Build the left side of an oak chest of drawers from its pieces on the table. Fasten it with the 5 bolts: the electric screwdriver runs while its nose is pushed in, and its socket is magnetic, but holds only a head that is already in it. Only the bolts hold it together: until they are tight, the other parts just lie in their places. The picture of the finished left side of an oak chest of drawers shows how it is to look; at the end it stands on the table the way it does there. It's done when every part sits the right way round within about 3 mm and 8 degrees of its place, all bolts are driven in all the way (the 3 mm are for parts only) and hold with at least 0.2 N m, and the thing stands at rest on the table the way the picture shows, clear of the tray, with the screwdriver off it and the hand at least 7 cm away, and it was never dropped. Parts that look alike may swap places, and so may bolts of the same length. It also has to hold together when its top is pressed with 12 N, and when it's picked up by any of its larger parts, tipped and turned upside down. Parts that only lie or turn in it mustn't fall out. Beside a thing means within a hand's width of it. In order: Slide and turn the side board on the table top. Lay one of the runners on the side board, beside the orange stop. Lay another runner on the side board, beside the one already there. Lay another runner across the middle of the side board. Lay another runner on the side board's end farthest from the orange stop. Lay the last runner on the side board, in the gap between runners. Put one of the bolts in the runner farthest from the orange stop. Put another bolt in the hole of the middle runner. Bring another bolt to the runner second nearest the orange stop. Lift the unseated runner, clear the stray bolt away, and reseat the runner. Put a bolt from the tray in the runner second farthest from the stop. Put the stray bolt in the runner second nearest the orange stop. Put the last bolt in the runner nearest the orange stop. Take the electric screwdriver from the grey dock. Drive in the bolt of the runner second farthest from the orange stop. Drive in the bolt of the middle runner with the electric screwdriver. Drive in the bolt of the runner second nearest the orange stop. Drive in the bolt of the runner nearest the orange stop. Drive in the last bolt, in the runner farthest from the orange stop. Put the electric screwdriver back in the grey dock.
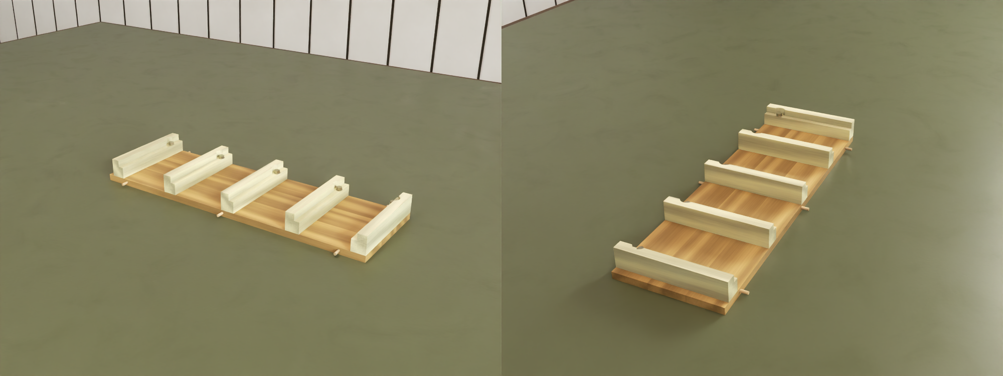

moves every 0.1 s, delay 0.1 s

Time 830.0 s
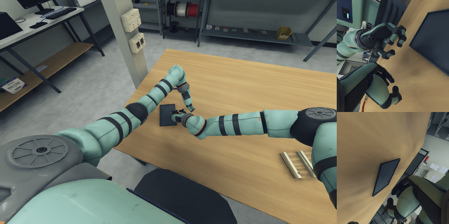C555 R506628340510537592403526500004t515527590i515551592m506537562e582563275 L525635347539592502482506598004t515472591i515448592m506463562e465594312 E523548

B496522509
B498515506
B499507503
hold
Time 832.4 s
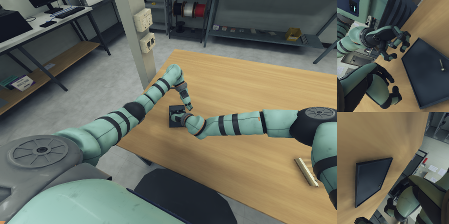C555 R505628340510537592403526500004t515527590i515551592m506537562e578563277 L520634348529596501468509594004t515472591i515448592m506463562e458593314 E523548

L487496503494488510500
L488495503495488510500
L488495503495488509500
L488496502494487509500
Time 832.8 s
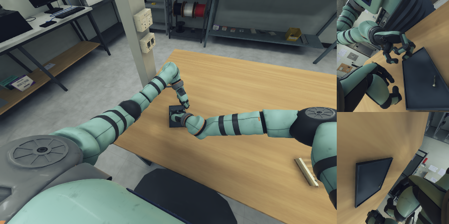C555 R505628340510537592403526500004t515527590i515551592m506537562e578563277 L514633350514599497449510586004t515472591i515448592m506463562e454592315 E523548

L487496502494487510500
L488496503495488510500
L489496503495488509500
L489496502494488509500
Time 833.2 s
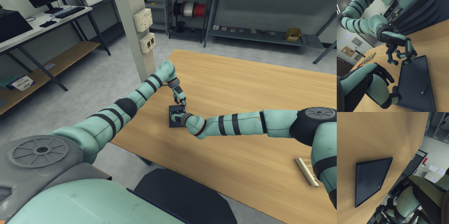C555 R505628340510537592403526500004t515527590i515551592m506537562e578563277 L508632352501600490432508573004t515472591i515448592m506463562e451591317 E523548

L488496503494488510500
L489496502495487510500
L489497502495488509500
L490500502495489509500
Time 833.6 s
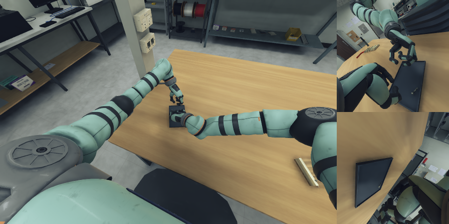C555 R505628340510537592403526500004t515527590i515551592m506537562e578563277 L503631353489597481418502558004t515472591i515448592m506463562e447589319 E523548

L492502502496491508500
L494505501497493505500
L496507500498496503500
L498507498
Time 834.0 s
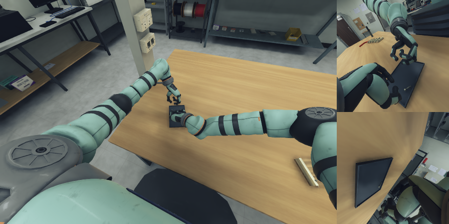C555 R505628340510537592403526500004t515527590i515551592m506537562e578563277 L499633354481594472411496545004t515472591i515448592m506463562e447587319 E523548

L499505498
L500502498
hold
hold
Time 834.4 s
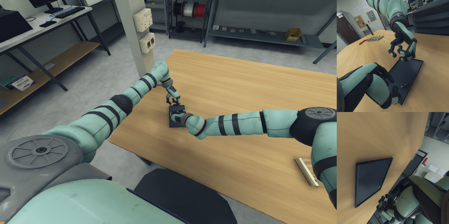C555 R505628340510537592403526500004t515527590i515551592m506537562e578563277 L498636354480594471411495545004t515472591i515448592m506463562e447588319 E523548

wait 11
L500498499500499500500
hold
L500498498
hold
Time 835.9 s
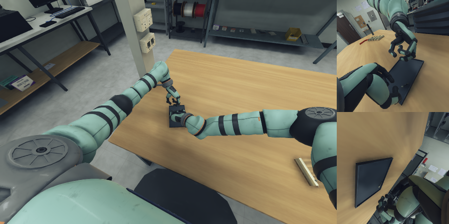C555 R505628340510537592403526500004t515527590i515551592m506537562e578563277 L498636354481594471410495544004t515472591i515448592m506463562e447588319 E523548

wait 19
L500500497501501500500
L499502495501502500500
L498506491500504500500
L498510489500505500500
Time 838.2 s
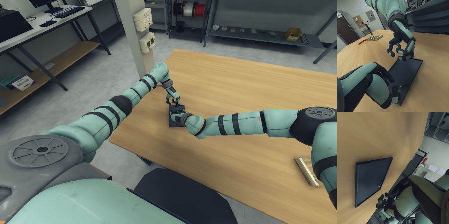C555 R505628340510537592403526500004t515527590i515551592m506537562e578563277 L498638353480594472412495547004t515472591i515448592m506463562e446589318 E523548

L499511490500505500500
L499510492500504501500
L499508494
L499505496
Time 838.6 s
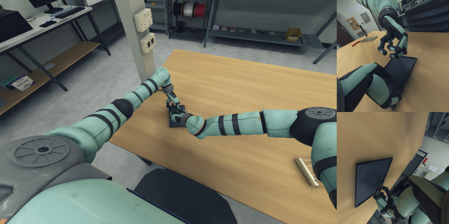C555 R505628340510537592403526500004t515527590i515551592m506537562e578563277 L497643350478594473415494552004t515472591i515448592m506463562e447592317 E523548

L500502498
L500501499
hold
hold
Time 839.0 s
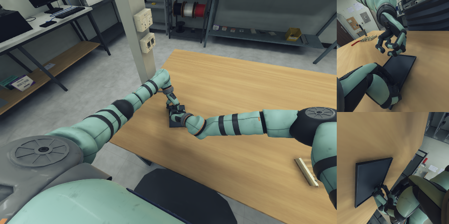C555 R505628340510537592403526500004t515527590i515551592m506537562e578563277 L497644350478594473415494552004t515472590i515448592m506463562e447592316 E523548

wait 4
L500499498t499501500
hold
hold
hold
Lt500502501
Lt500497501i501505500
Lt500496501
L500499498i501505500
Lt500497500i501505499
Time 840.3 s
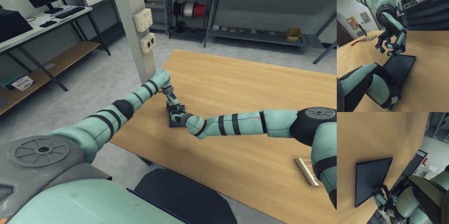C555 R505628340510537592403526500004t515527590i515551592m506537562e578563277 L497644350478594474415494552000t515469590i516452592m506463562e447592316 E523548

Lt500497500i500505499
L500499499t500497500
Lt500497500
Lt500500499
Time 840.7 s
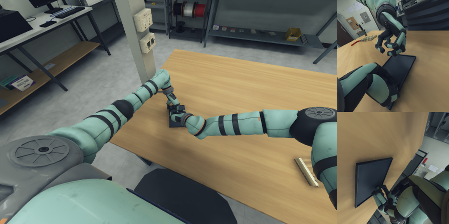C555 R505628340510537592403526500004t515527590i515551592m506537562e578563277 L497644350478594473415494552000t515467591i516456592m506463562e447592316 E523548

Lt500498498i501504498m500500497
hold
L500499498t500496498i501504498
Lm500500497
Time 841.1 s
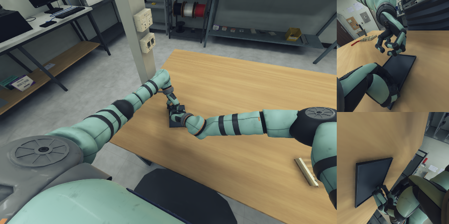C555 R505628340510537592403526500004t515527590i515551592m506537562e578563277 L497644350478594473415494552000t515467590i516457592m506463560e448592316 E523548

hold
Lm500500497
Lm500500497
hold
Lm500500498
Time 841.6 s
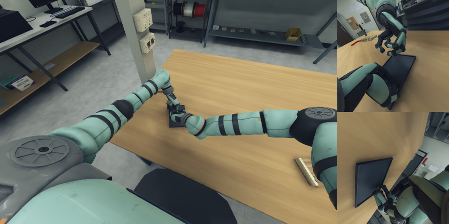C555 R505628340510537592403526500004t515527590i515551592m506537562e578563277 L497644350478594473415494552000t515467590i516457592m506463556e447592316 E523548

L500497499m500499498
L501494499
L502490501t501496498
L502487503
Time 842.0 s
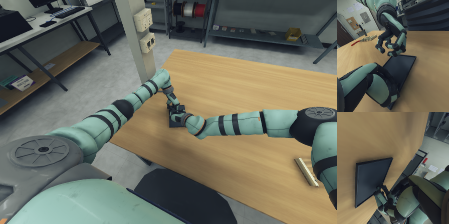C555 R505628340510537592403526500004t515527590i515551592m506537562e578563277 L497644350478594473415494552000t514467590i516457592m506462554e447592316 E523548

L503485505
L504484507
L503486506
L502489504
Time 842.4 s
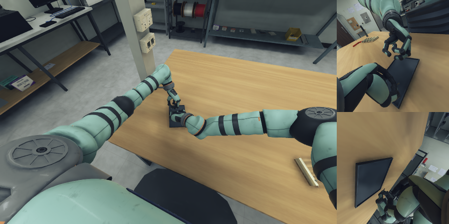C555 R505628340510537592403526500004t515527590i515551592m506537562e578563277 L498638352478594473415494552000t515467590i516457592m506462554e449588319 E523548

L501493502
hold
hold
hold
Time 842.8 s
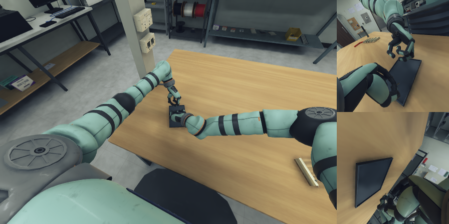C555 R505628340510537592403526500004t515527590i515551592m506537562e578563277 L499636354478594473415494552000t515467590i516457592m506462554e450586320 E523548

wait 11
Li500504497
hold
hold
hold
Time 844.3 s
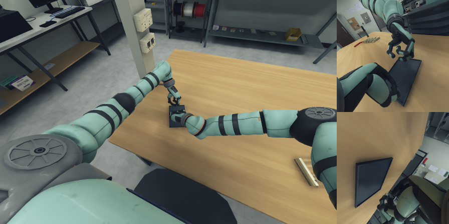C555 R505628340510537592403526500004t515527590i515551592m506537562e578563277 L499636354478594473415494552000t515467590i516457592m506462554e450586320 E523548

hold
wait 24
Lt501496499
R500495499 L500496498
R501491498 L500493498
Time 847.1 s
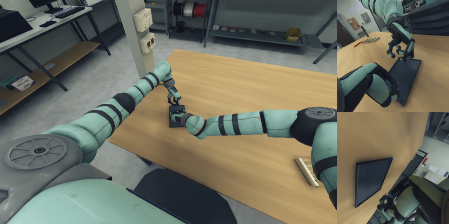C555 R505628340510537592403526500004t515527590i515551592m506537562e578563277 L499636354478594473415494552000t515467590i516457591m506462554e450586320 E523548

R502487497500501501500 L500490498t500497498
R504483497499502502500 L500487498
R509480495498504503500 L500486498
R512479491496505504500 L500488498
